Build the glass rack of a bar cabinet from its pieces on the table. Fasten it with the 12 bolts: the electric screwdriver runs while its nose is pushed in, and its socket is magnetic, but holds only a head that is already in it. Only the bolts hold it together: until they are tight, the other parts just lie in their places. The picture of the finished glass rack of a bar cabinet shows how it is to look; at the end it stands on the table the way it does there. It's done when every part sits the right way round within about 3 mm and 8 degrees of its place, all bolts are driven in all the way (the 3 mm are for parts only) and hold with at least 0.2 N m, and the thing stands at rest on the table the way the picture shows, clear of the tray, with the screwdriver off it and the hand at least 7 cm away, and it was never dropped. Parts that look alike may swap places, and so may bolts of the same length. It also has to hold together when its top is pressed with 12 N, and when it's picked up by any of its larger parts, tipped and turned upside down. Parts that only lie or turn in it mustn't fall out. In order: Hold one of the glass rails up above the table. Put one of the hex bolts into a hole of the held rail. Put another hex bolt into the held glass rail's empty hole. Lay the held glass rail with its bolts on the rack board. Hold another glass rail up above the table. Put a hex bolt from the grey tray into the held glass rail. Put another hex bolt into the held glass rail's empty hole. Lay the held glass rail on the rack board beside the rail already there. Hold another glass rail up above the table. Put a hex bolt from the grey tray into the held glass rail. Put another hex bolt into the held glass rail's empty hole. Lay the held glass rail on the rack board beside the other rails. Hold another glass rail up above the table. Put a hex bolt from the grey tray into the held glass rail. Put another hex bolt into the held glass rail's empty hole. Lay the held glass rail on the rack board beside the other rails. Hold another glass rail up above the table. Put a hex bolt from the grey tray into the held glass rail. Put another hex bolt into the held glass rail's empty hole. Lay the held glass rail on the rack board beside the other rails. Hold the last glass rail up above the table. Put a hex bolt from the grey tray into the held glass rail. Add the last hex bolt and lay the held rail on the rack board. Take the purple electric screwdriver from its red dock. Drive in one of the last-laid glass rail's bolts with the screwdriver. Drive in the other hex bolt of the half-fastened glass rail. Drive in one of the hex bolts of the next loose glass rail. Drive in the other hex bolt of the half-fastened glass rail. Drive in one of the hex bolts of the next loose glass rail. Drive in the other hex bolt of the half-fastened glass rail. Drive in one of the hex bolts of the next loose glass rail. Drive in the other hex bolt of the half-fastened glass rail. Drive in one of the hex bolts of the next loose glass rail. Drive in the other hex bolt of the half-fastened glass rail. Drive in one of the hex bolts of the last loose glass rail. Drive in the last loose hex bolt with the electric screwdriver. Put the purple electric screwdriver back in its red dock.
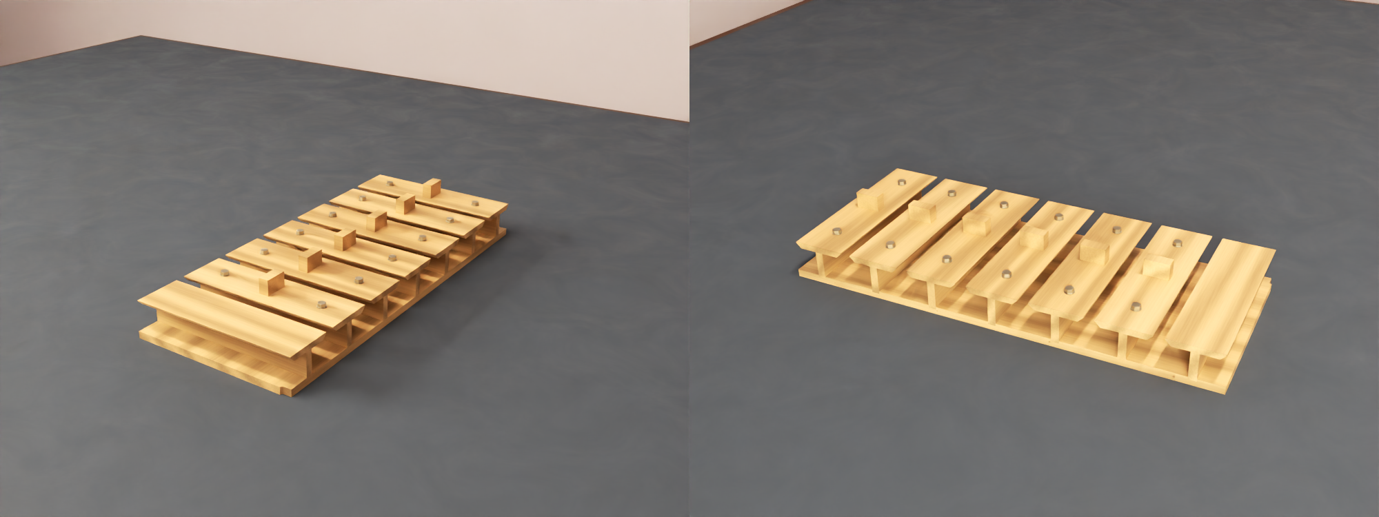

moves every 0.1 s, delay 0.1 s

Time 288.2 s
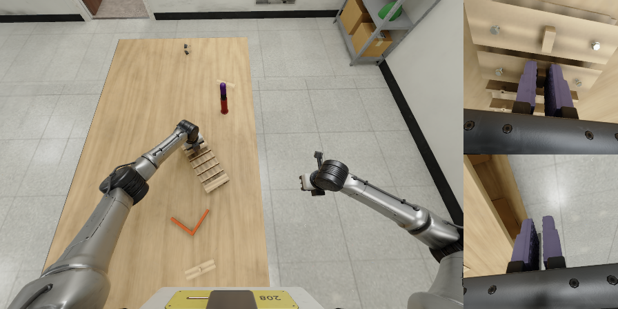C568 R575668283500600501600500500009e638609232 L452704342500600499585501553013e418627274 E500569

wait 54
L500500499500500500486
hold
hold
hold
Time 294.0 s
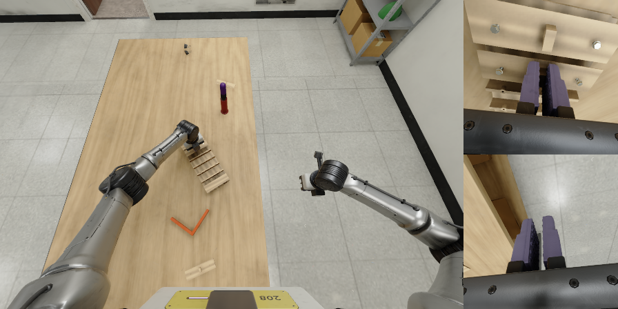C568 R575668283500600501600500500009e638609232 L452704341500600499585501553007e418627274 E500569

hold
hold
hold
hold
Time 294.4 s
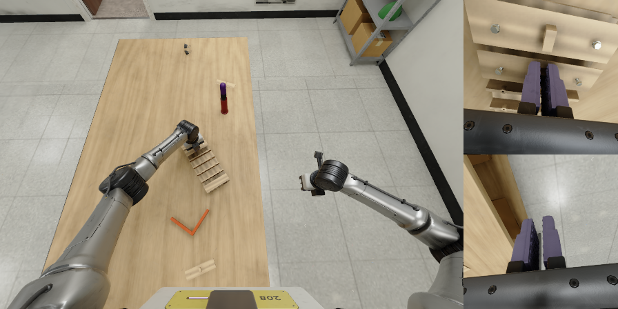C568 R575668283500600501600500500009e638609232 L452704341500600499585501553006e418627274 E500569

hold
hold
hold
hold
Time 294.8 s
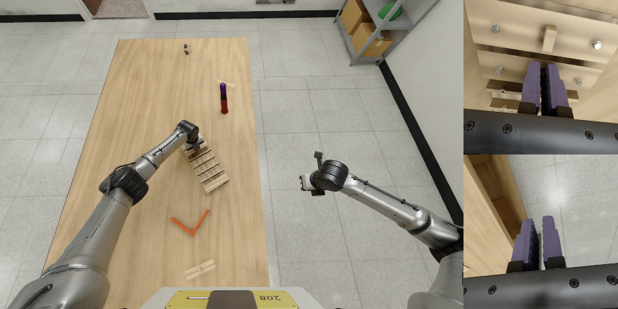C568 R575668283500600501600500500009e638609232 L452704341500600499585501553006e418627274 E500569

hold
hold
hold
hold
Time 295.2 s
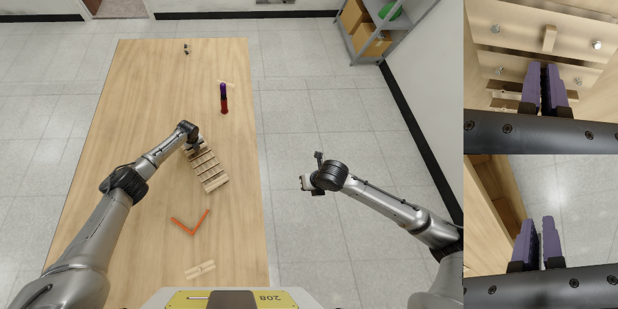C568 R575668283500600501600500500009e638609232 L452704341500600499585501553006e418627274 E500569

hold
hold
hold
hold
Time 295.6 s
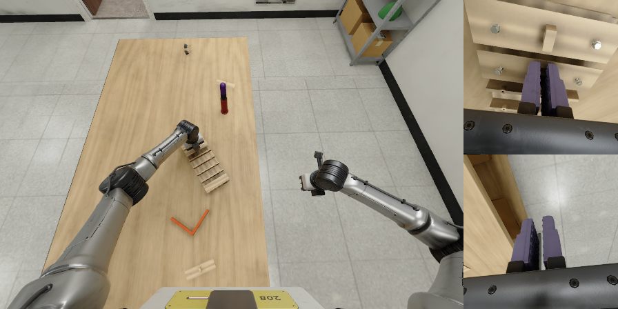C568 R575668283500600501600500500009e638609232 L452704341500600499585501553006e418627274 E500569

hold
hold
hold
hold
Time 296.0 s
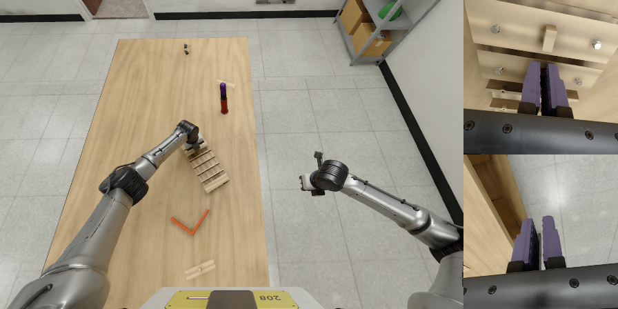C568 R575668283500600501600500500009e638609232 L452704341500600499585501553006e418627274 E500569

hold
hold
hold
hold
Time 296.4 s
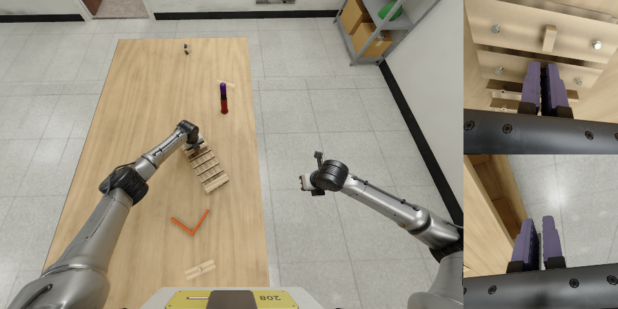C568 R575668283500600501600500500009e638609232 L452704341500600499585501553006e418627274 E500569

hold
hold
hold
hold
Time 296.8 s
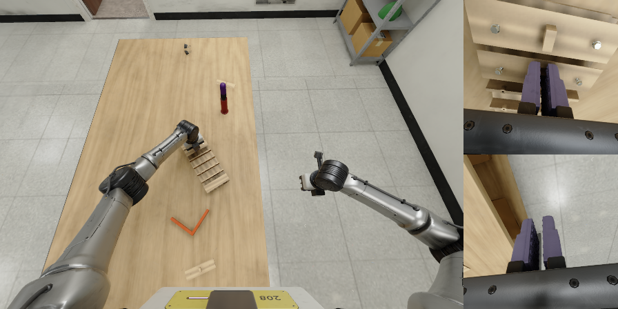C568 R575668283500600501600500500009e638609232 L452704341500600499585501553006e418627274 E500569

hold
hold
hold
hold
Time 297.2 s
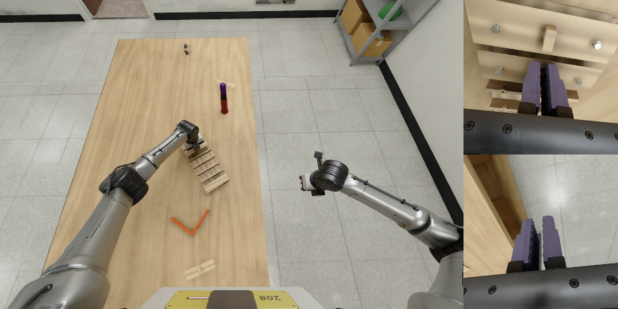C568 R575668283500600501600500500009e638609232 L452704341500600499585501553006e418627274 E500569

hold
hold
hold
hold
hold
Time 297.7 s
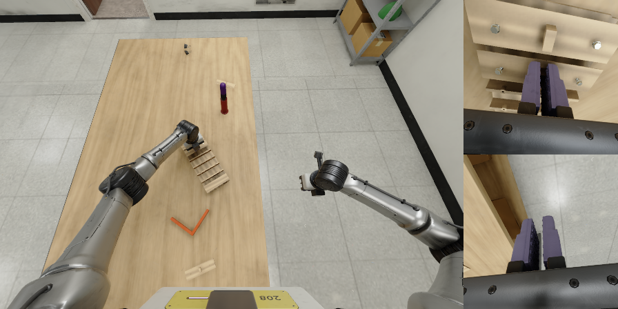C568 R575668283500600501600500500009e638609232 L452704341500600499585501553006e418627274 E500569

hold
L500499500499500501500
hold
L500499500
L500499500
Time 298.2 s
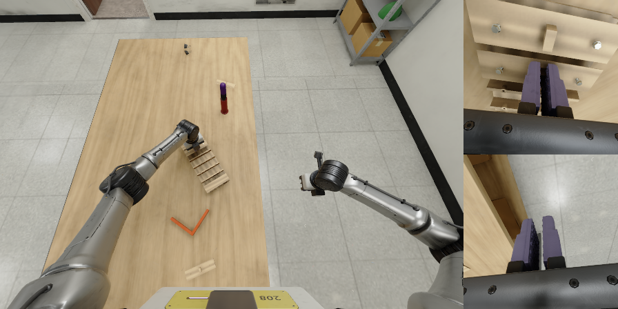C568 R575668283500600501600500500009e638609232 L452704341499600499585502553006e418627275 E500569

L500498500499500501500
hold
hold
L500499500500501501500
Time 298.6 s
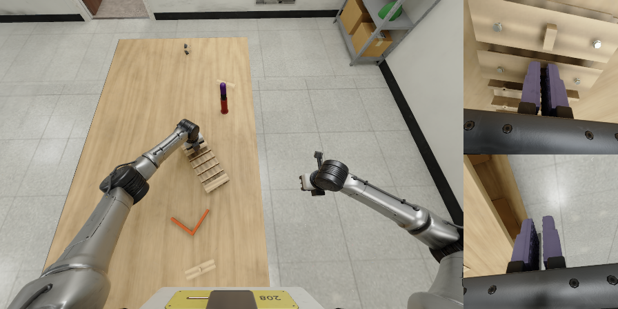C568 R575668283500600501600500500009e638609232 L452703341498600498585503553006e418627275 E500569

hold
hold
hold
hold
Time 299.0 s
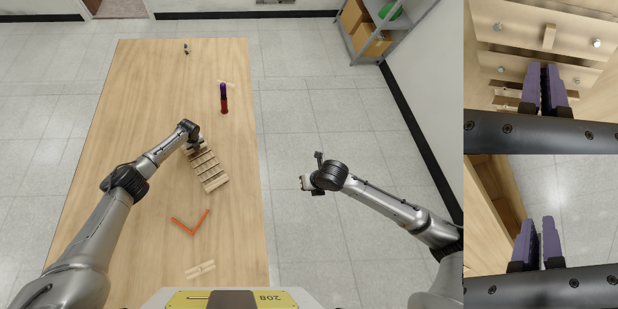C568 R575668283500600501600500500009e638609232 L452703341497600498585504552006e418627275 E500569

hold
Le505504497
hold
hold
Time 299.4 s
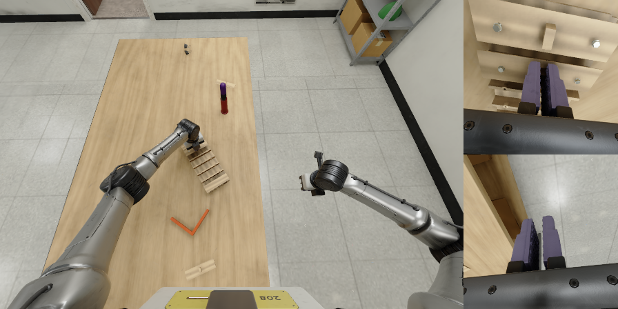C568 R575668283500600501600500500009e638609232 L452703341497600498585504552006e420627274 E500569

L500500500
hold
hold
hold
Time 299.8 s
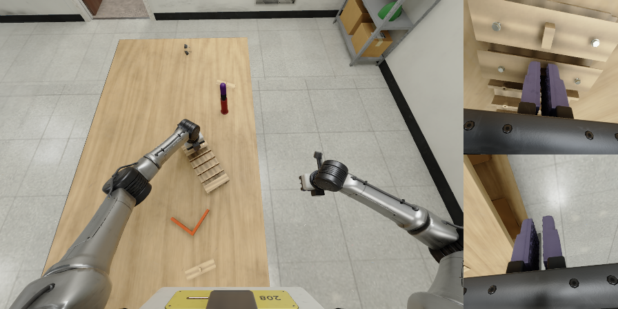C568 R575668283500600501600500500009e638609232 L452704341497600498585504552006e420628274 E500569

hold
hold
hold
hold
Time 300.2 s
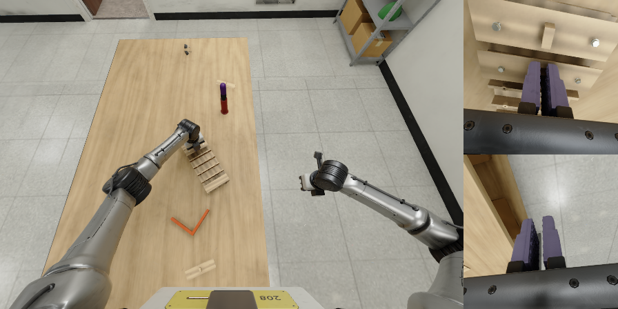C568 R575668283500600501600500500009e638609232 L452704341497600498585504552006e420628274 E500569

hold
hold
hold
hold
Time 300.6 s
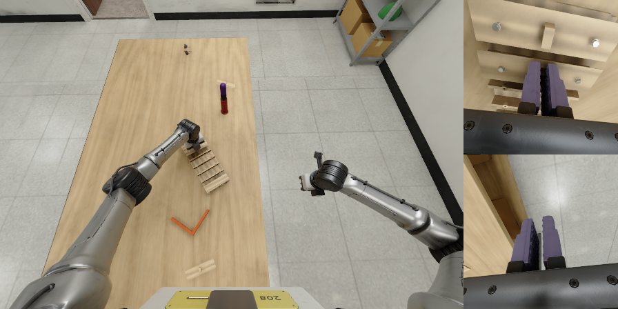C568 R575668283500600501600500500009e638609232 L452704341497600498585504552006e420628274 E500569

hold
hold
hold
hold
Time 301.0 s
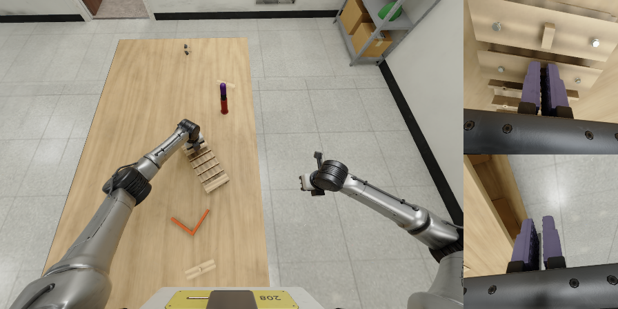C568 R575668283500600501600500500009e638609232 L452704341497600498585504552006e420628274 E500569

hold
hold
hold
hold
L499500500499499500500
